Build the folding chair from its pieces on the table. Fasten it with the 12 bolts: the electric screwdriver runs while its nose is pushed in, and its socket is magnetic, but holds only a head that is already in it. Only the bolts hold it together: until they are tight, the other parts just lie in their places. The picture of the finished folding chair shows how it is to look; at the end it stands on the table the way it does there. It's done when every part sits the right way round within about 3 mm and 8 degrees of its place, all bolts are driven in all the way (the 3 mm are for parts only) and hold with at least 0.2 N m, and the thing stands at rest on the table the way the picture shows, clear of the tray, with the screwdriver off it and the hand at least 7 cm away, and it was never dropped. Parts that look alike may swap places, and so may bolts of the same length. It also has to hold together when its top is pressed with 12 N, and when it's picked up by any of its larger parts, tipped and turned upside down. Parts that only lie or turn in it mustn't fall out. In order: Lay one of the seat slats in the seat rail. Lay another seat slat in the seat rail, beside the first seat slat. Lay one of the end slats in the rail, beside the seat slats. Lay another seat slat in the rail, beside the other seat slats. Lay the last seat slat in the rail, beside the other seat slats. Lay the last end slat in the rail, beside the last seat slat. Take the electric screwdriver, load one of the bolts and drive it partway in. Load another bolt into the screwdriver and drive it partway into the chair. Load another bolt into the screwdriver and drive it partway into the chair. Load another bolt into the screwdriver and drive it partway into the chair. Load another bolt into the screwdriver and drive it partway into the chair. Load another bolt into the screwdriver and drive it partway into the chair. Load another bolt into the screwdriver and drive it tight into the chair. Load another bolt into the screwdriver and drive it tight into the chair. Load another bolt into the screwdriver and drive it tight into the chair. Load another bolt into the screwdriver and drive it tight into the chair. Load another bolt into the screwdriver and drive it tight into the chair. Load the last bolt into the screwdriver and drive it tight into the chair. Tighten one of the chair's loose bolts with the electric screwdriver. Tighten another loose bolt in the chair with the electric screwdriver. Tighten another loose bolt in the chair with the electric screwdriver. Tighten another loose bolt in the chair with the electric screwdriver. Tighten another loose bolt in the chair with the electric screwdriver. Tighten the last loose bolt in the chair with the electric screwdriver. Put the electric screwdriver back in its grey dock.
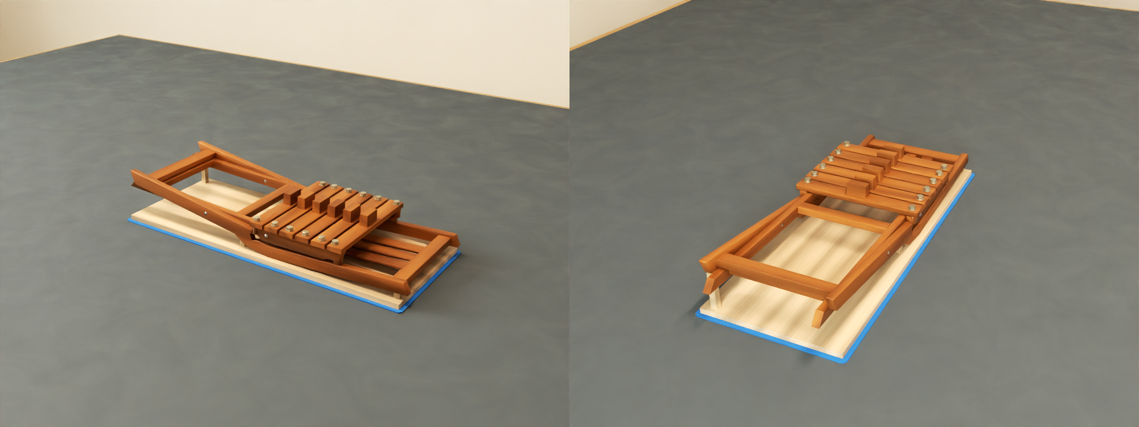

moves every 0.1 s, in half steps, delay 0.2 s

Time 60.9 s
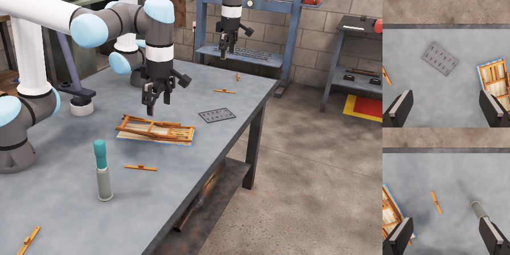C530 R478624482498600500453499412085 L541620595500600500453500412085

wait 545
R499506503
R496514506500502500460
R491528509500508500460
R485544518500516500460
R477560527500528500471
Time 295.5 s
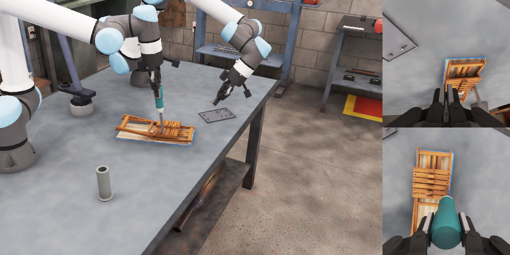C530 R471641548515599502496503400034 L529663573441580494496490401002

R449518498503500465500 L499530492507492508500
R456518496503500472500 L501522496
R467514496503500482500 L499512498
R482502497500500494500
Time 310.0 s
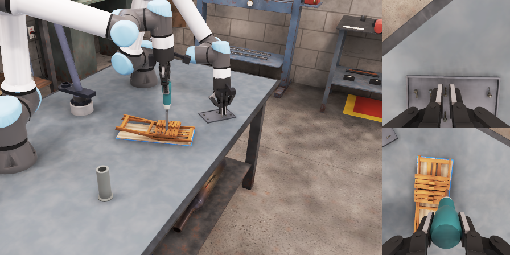C530 R481637548507600500496501400034 L542687600509598481409500458008

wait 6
L500502500
L502506499
L502512499
L502514499
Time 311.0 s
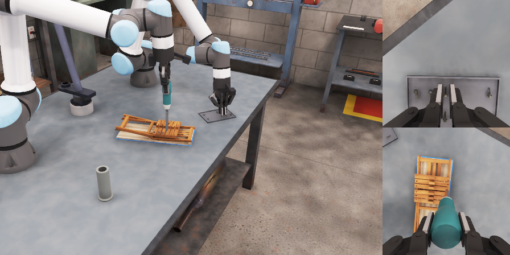C530 R481637548507600500496501400034 L542687600509598481409500458008

L500512500
L500510500
L502510499
hold
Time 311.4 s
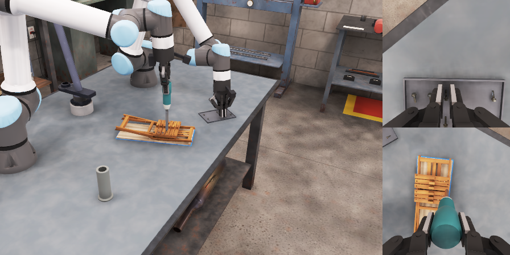C530 R481637548507600500496501400034 L542690600509598481409500458008

hold
L499504498500500500495
hold
hold
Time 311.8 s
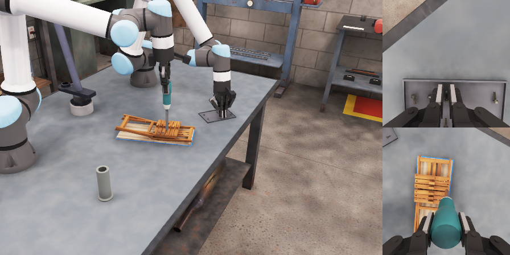C530 R481637548507600500496501400034 L542691600509598481409500458008

hold
hold
hold
hold
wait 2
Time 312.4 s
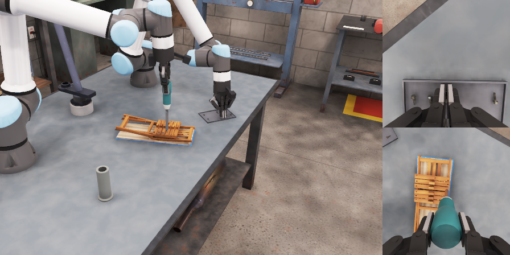C530 R481637548507600500496501400034 L542691600509598481409500458002

hold
hold
hold
hold
hold
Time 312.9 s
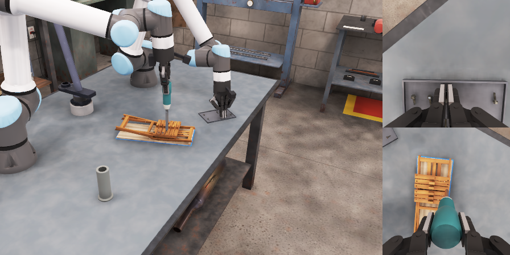C530 R481637548507600500496501400034 L542691600509598481409500458002

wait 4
R500500500
R502508499
R502512499
R501508497
hold
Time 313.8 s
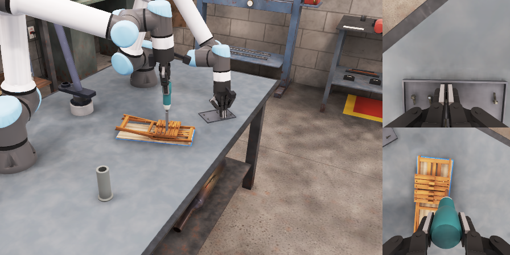C530 R481637548507600500496501400034 L542691600509598481409500458002

R500502500
hold
hold
hold
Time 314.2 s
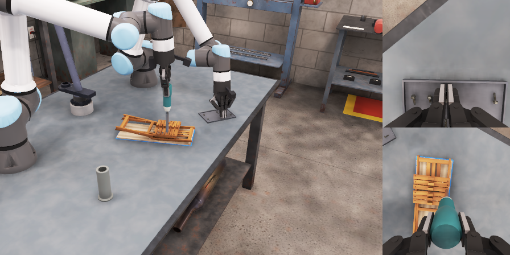C530 R481639548507600500496501400034 L542691600509598481409500458002

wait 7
R498498501
hold
R500498500
hold
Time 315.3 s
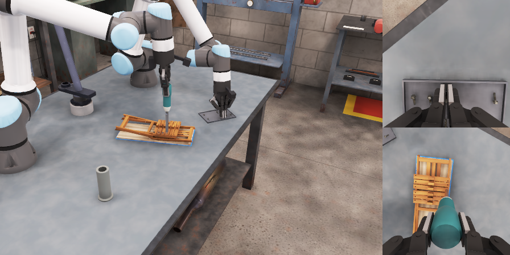C530 R481639548507600500496501400034 L542691599509598481409500458002

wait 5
R500500500
R499504498
R499508498
R500506500
hold
hold
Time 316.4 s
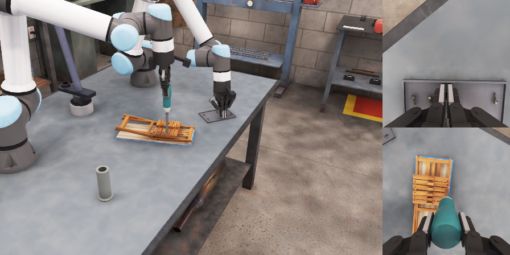C530 R481640548507600500496501400034 L542691599509598481409500458002

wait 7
L498502501
R500502500 L501496502
R500506500 L501488502
R500510500 L500472500501498502500
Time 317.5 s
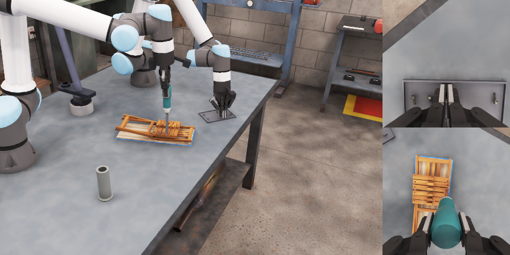C530 R481640548507600500496501400034 L542691600509598481409500458002

R500510500 L499458496499496504500
R500508500 L498446488501486515500
R500508500 L496442480502476525500
L490444472504466532500
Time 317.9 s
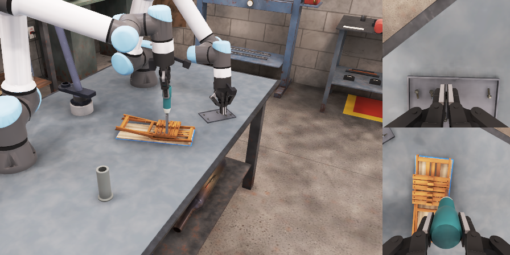C530 R481641548507600500496501400034 L542685599508598480410499457002

L486450465508460537500
L484456459511458539500
L483462455511458540500
L480468454514458542500
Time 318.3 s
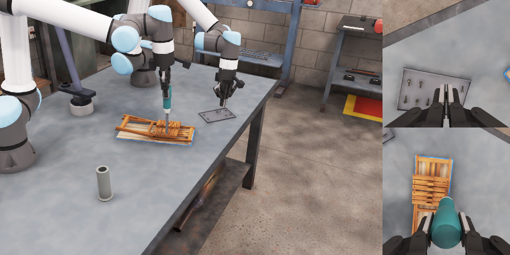C530 R481641548507600500496501400034 L540674594491598484425482436002

L478470454518458542500
L478476454522458541500
L478482454526460540500
R500502500 L477490455528460539500
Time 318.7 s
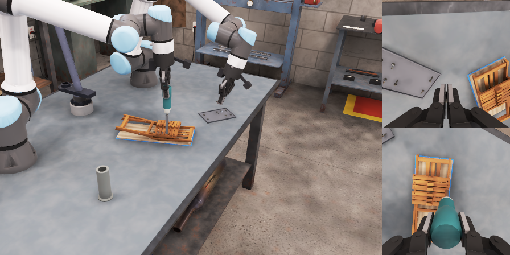C530 R481641548507600500496501400034 L536666584467594488456473414002

R496498499499500498500 L478498459530462539500
R483500499501500489500 L480510466528468535500
R468500498501500478500 L485522473524474528500
R455504498501500470500 L490530482517482520500
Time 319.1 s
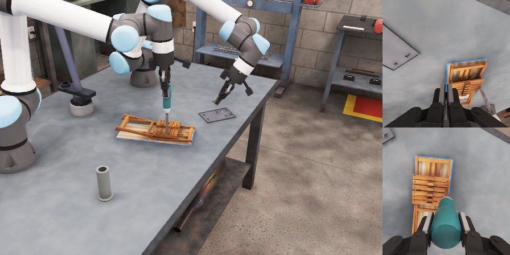C530 R480640548508600500496501400034 L531663575445583493490486401002

R449508498503500465500 L494534489510490511500
R446514497502500463500 L498526494506496504500
R448520496503500465500 L497518499
R454520496503500472500
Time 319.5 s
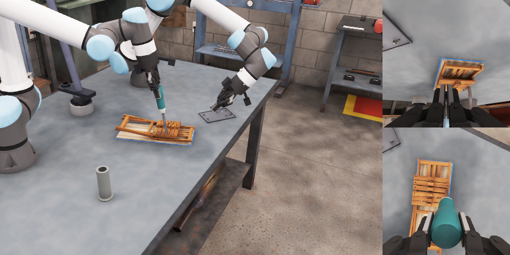C530 R471641548529596501496503400034 L529668570434575496505499400002

R466516499502500480500
R481504500499500492500
R493490498
R502476499
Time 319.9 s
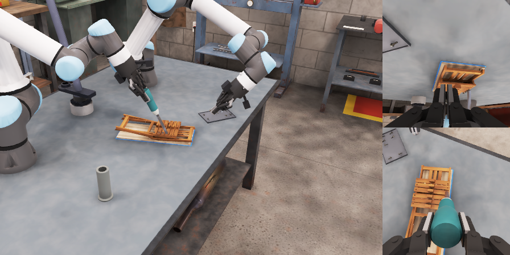C530 R462645547552585503497505400034 L529671570433575496506500400002

R504470499
R504478499
hold
hold
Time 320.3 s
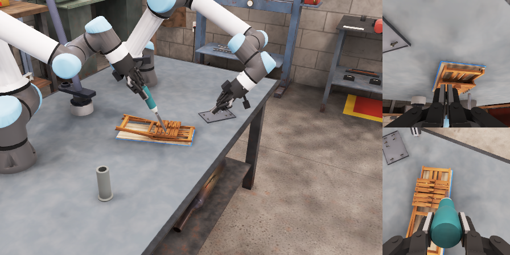C530 R461641547551586503497505400034 L528671570433575496506500400002

hold
hold
hold
hold
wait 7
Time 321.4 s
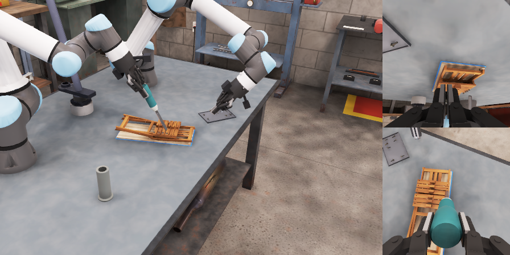C530 R461640547552586503497505400034 L529671570433575496506500400002

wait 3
R497494499
R494484500
R495464504499496498500
R499446511496490499500
R520436523491482499500
R548434537489476497500
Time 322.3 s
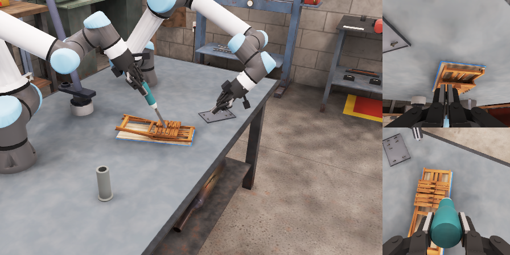C530 R461636547552585503498505400034 L529671570433575496506500400002

R570444546487474498500
R584452548487472498500
R590462550489472497500
R592470549490472495500
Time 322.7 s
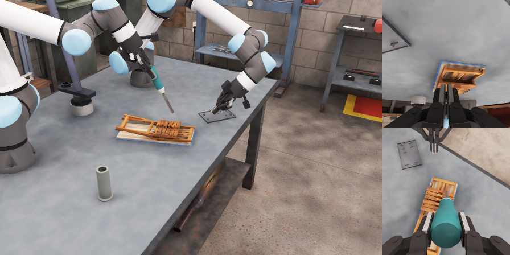C530 R470623554552586504515496401034 L528671570434575496506500400002

R591484545489472493500
R587500540487474494500
R571518531492480494500
R551530521497488497500
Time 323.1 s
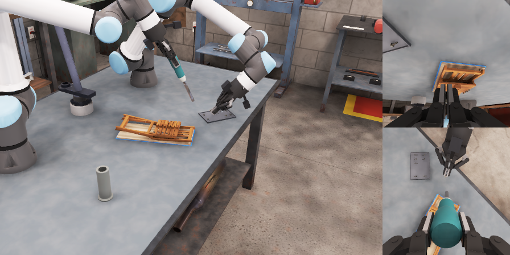C530 R490617564551586507535487407034 L529671570434575496506500400002

R532532508499494496500
R518526503499498498500
R508514499
hold
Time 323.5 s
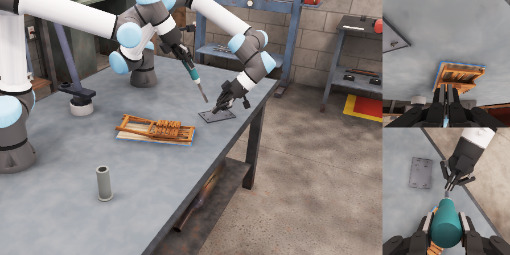C530 R502622569552585509544482412034 L529671570433575496506500400002

hold
hold
hold
hold
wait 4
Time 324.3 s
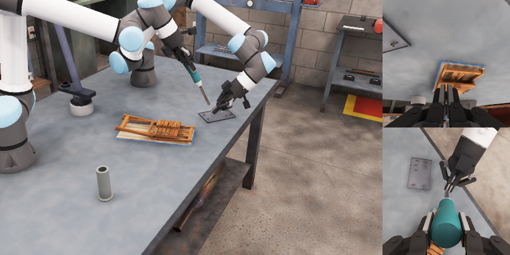C530 R503624569552585509544482412034 L529671570433575496506500400002

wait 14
L498490501
L495470504
L493460504
L495474504
L498492501
R500502500
